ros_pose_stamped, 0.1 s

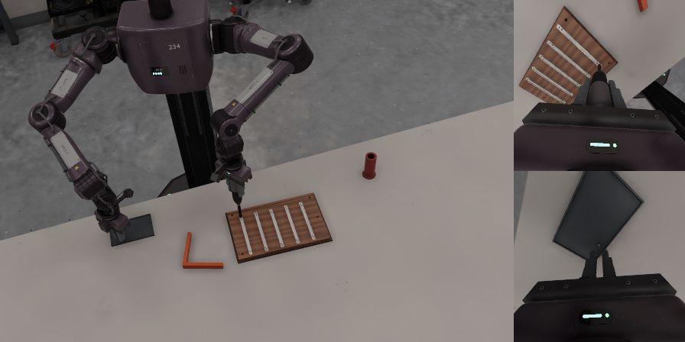R 531 -211 796, 1 0 -100, 59 81 0, 10. L 473 197 925, 1 0 -100, -64 -77 -1, 31. Base. Camera 1642 324 2324, -66 -3 -75, 3 100 -7
right_pose: {position: {x: 0.5312, y: -0.2110, z: 0.7958}, orientation: {x: 0.310, y: 0.951, z: 0.000, w: 0.007}}
right_gripper: {position: 0.0100}
left_pose: {position: {x: 0.4727, y: 0.1966, z: 0.9245}, orientation: {x: -0.940, y: 0.342, z: -0.008, w: 0.000}}
left_gripper: {position: 0.0314}
base: {forward: 0.0000, left: 0.0000, turn_left: 0.000}

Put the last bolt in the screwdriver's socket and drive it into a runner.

right_pose: {position: {x: 0.5314, y: -0.2098, z: 0.7950}, orientation: {x: 0.310, y: 0.951, z: 0.000, w: 0.007}}
left_pose: {position: {x: 0.4723, y: 0.1960, z: 0.9221}, orientation: {x: -0.939, y: 0.343, z: -0.009, w: -0.004}}
left_gripper: {position: 0.0000}
